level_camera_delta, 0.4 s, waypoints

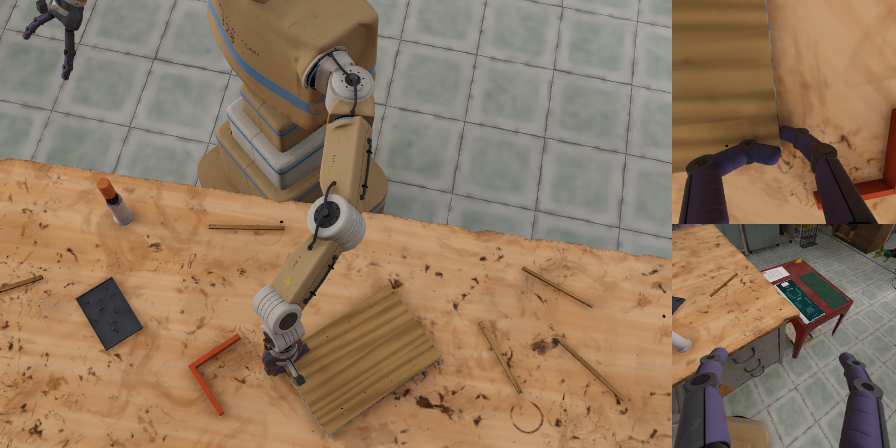R -633 1512 1011, -53 67 -52, -70 0 72, 126, tips 0 -74 146, 0 74 147. L -83 1719 329, -5 99 -13, -85 -11 -52, 0, tips 0 1 147, 0 -11 109. Base. Camera 1742, 2 93 37, 100 -2 0

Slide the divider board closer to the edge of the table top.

R500500500500500500500t500500500i500500500 L513500512500502500500t500498499i500500500 B500500500
